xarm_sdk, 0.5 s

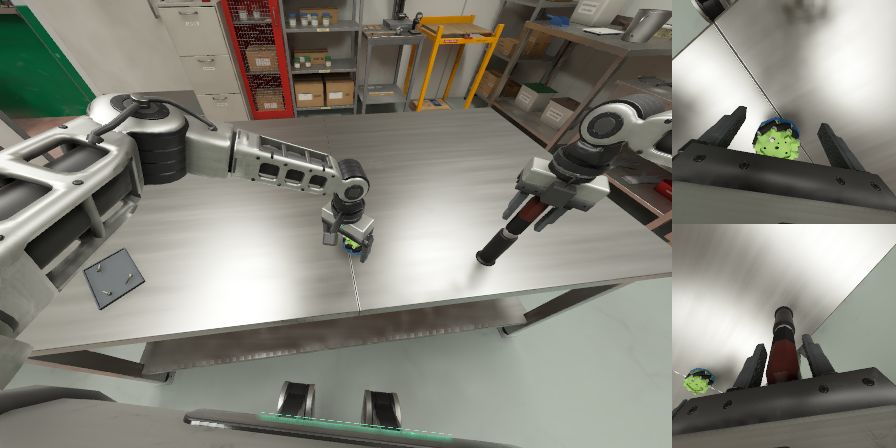R 464 -363 163, 0 0 -100, -47 -88 0, 50. L 440 10 50, 0 0 -100, 54 84 0, 100. Base. Head 5 50. Camera 117 7 520, 64 6 -77, 9 -100 0
right.set_servo_cartesian([463.8, -362.8, 162.8, 179.9, 0.2, -28.2])
right.set_gripper_position(384)
left.set_servo_cartesian([439.6, 10.5, 49.9, -180.0, 0.0, 147.0])
left.set_gripper_position(772)
base.move(0.0, 0.0, 0.0)
head.move(5.0, 50.1)

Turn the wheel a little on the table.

right.set_servo_cartesian([464.4, -362.9, 214.4, 180.0, 0.2, -28.2])
